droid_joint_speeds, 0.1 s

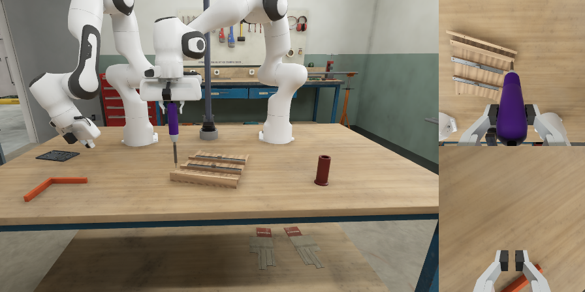R joints -12 4 -11 153 21 45 -10, 380 -465 859, -21 36 -91, 54 82 20, 9. L joints 47 19 3 105 -2 55 50, 474 -120 1011, 0 0 -100, 0 -100 0, 34. Camera 1343 5 1186, -94 4 -33, 4 100 0

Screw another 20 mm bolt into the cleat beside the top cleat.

[-0.24, -0.03, -0.22, 0.24, -0.09, -0.57, -0.73, 0.88, 0.00, 0.00, 0.00, 0.00, 0.00, 0.00, 0.00, 1.00]
